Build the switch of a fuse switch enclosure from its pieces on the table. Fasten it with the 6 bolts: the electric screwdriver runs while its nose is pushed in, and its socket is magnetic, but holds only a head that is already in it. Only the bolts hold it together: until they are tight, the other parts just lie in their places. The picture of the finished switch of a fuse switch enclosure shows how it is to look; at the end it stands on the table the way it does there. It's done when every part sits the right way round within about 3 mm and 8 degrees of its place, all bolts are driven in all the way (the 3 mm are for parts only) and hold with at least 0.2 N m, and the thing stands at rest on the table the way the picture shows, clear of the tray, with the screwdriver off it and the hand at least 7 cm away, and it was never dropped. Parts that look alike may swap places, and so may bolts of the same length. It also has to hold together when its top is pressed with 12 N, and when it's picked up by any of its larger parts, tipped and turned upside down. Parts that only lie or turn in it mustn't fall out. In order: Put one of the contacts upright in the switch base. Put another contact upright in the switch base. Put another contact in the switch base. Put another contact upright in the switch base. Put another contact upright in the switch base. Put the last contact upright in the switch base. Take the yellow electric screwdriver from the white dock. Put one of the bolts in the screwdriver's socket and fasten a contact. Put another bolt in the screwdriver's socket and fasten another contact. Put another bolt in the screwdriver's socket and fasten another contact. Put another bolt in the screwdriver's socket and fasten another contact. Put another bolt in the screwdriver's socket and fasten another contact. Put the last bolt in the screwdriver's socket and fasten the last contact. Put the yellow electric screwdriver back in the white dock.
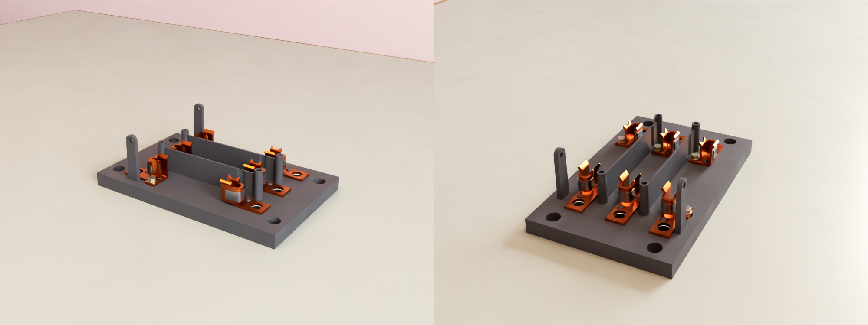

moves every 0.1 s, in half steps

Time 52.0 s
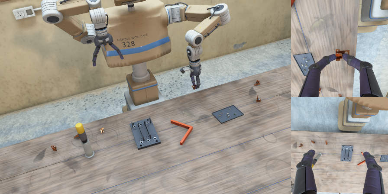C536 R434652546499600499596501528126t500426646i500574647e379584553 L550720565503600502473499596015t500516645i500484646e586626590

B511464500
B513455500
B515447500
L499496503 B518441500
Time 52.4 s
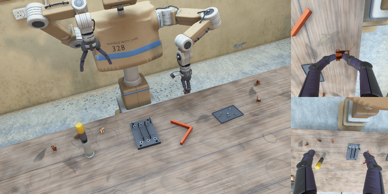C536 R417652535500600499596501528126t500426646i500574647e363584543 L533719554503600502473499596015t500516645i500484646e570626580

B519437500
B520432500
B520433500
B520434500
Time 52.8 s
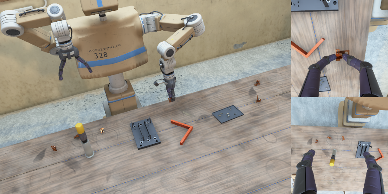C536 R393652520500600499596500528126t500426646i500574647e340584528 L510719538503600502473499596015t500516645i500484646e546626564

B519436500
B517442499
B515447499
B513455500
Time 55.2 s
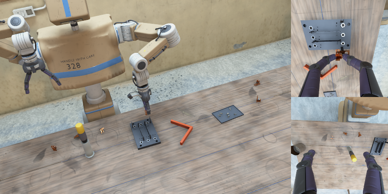C536 R362652500500600499596500528126t500426646i500574647e308584508 L478719518503600502473499596015t500516645i500484646e515626544

Li500504499
hold
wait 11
Li500505498
hold
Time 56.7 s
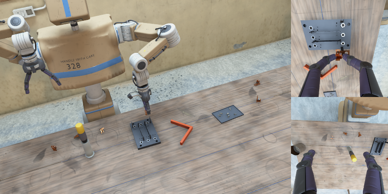C536 R362652500500600499596500528126t500426646i500574647e308584508 L478719518503600502473499596015t500516645i500485646e515626544

hold
Li500504499
hold
hold
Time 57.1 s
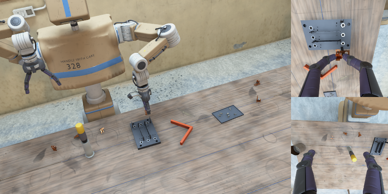C536 R362652500500600499596500528126t500426646i500574647e308584508 L478719518503600502473499596015t500516645i500485646e515626544

L498500501
L497508499
L494520499
L493530497
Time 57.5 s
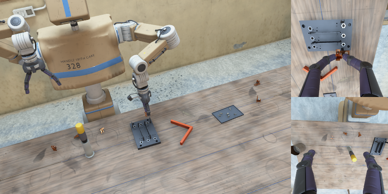C536 R362652500500600499596500528126t500426646i500574647e308584508 L478722518503600502473499596015t500516645i500485646e514627543

L494532499
L497526499
L499518503
L499508503497500499500
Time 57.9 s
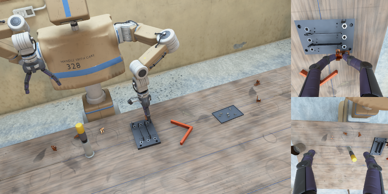C536 R362652500500600499596500528126t500426646i500574647e308584508 L477728517503600502473499596015t500516645i500485646e513632542

hold
hold
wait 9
L499502503
L499506503
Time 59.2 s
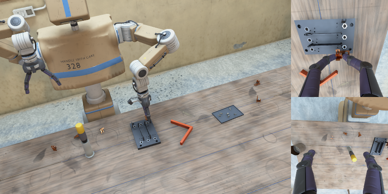C536 R362652500500600499596500528126t500426646i500574647e308584508 L477728517503600501473499596015t500516645i500485646e514632542

L500514500
L502520499
L501526502
L499528503
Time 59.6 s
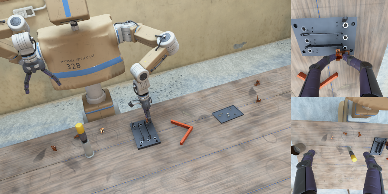C536 R362652500500600499596500528126t500426646i500574647e308584508 L477733517503600502473499596015t500516645i500485646e513635541

L498528501500500500500
L498526501
L497520502
L497512502
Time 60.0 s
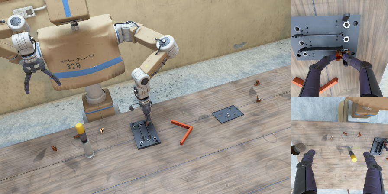C536 R362652500500600499596500528126t500426646i500574647e308584508 L477739517503600502473499596015t500516645i500485646e512639540

L498504501i500505498
L501500502
hold
L499498503
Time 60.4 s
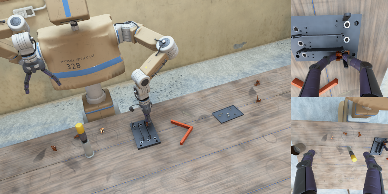C536 R362652500500600499596500528126t500426646i500574647e308584508 L477740517503600502473499596014t500516645i500485646e512640540

Li500504499
hold
hold
hold
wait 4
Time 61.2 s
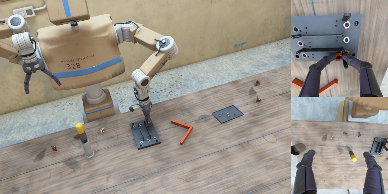C536 R362652500500600499596500528126t500426646i500574647e308584508 L477740517503600502473499596015t500516645i500485646e512640540

L499498503502502499500
L498500501
L498500501
L498502501501500497500
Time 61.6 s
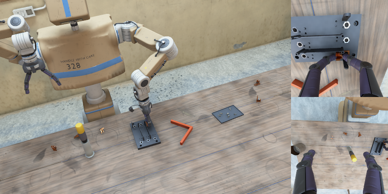C536 R362652500500600499596500528126t500426646i500574647e308584508 L477740517504600503474498597015t500516645i500485646e511640540

hold
hold
hold
hold
Li500505498
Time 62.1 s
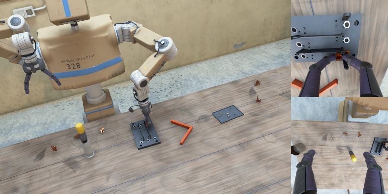C536 R362652500500600499596500528126t500426646i500574647e308584508 L477740517505600503474498597015t500516645i500485646e511641539

hold
hold
hold
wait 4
L499498503
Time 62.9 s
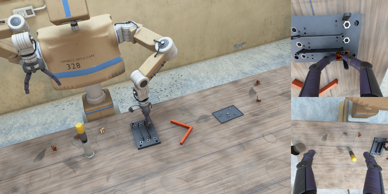C536 R362652500500600499596500528126t500426646i500574647e308584508 L477740517505600503474498597014t500516645i500485646e511641539

hold
L499498503499502503500
L499498503498502504500
hold
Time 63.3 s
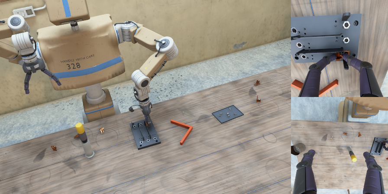C536 R362652500500600499596500528126t500426646i500574647e308584508 L477741517503600502475499597014t500516645i500485646e512641540

hold
Lt500498500
hold
Lt500499500i500503499
Lt500500499i500501500
Lt500502500i500498500
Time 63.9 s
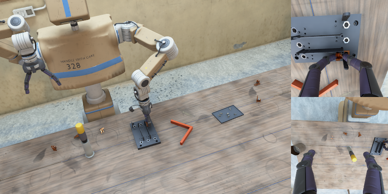C536 R362652500500600499596500528126t500426646i500574647e308584508 L477740517503600502475499597015t500516646i500484646e512641540

Lt500504500i500496500
Lt500506500i500494500
Lt500505500i500494500
Li500496500
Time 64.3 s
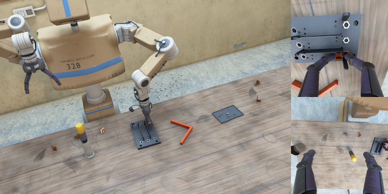C536 R362652500500600499596500528126t500426646i500574647e308584508 L477741517503600502475499597027t500522646i500479646e512641540

hold
hold
hold
hold
Lt500501500
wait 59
L499492503
L499486503e498486497
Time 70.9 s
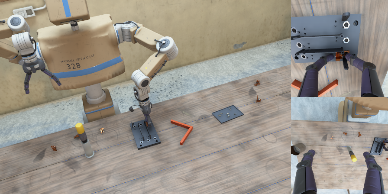C536 R362652500500600499596500528126t500426646i500574647e308584508 L477741517503600502475499597030t500524646i500477646e512641540

L498472501
L500458500t500499500i500501500
L500446500501502502500t500498500i500504499
L502442499502504503500t500497500i500505499
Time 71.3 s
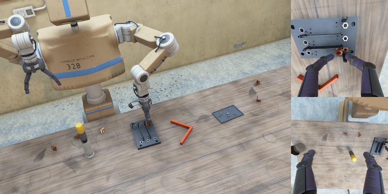C536 R362652500500600499596500528126t500426646i500574647e309584508 L477733517503600502476499597028t500523646i500478646e513635541

L510448491503510512500
L523460480504520524500t500501501i500498501
L535478467503534537500
L546490454504544548500t500501500
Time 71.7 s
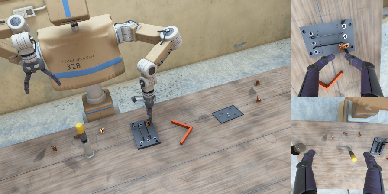C536 R362652500500600499596500528126t500426646i500574647e308584508 L481725513488599505490494599027t500522646i500479646e519631547

L550496449501548555500
L544496451497544553500
L532496462495534542500
L521496474493524529500
